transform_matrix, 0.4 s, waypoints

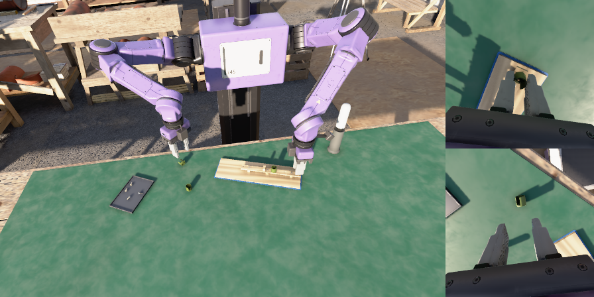R 399 -292 97, 0 0 -100, -66 76 0, 38. L 521 118 51, 0 0 -100, 100 -9 0, 20. Base. Camera 1143 -174 779, -73 4 -68, 11 99 -7
right matrix: -0.755 -0.655 -0.004 0.399 -0.655 0.755 -0.001 -0.292 0.004 0.002 -1.000 0.097; gripper: 0.038
left matrix: 0.087 0.996 -0.001 0.521 0.996 -0.087 0.001 0.118 0.001 -0.001 -1.000 0.051; gripper: 0.020
base: 0.000 0.000 0.000

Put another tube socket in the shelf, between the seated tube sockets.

right matrix: -0.747 -0.664 -0.008 0.391 -0.664 0.747 0.001 -0.293 0.005 0.006 -1.000 0.061
left matrix: 0.089 0.996 0.000 0.521 0.996 -0.089 0.000 0.119 0.000 0.000 -1.000 0.045; gripper: 0.015
base: 0.000 0.000 0.001
